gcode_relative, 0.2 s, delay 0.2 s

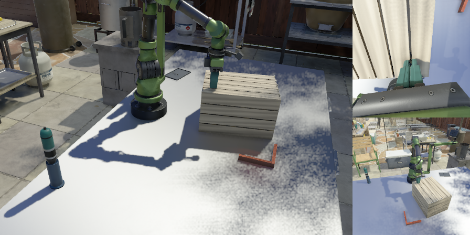R 301 -25 207, -1 0 -100, 33 -94 0, 6. Camera 542 -1176 745, -28 81 -51, 94 34 3

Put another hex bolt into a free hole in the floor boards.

G91 G1 X-1.0 Y-0.2 Z5.0 A0.0 B0.0 C0.0 S0.0
